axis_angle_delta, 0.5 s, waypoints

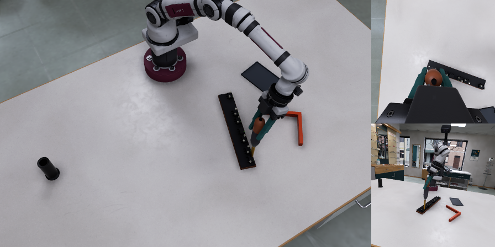R 508 51 187, 3 -36 -93, -100 6 -6, 32. Camera 888 -409 1184, -44 25 -86, 50 86 -1

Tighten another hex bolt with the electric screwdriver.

position: -4.0 1.4 -0.6; rotation: -0.32 -0.95 -0.02 13.2; gripper: 0.0
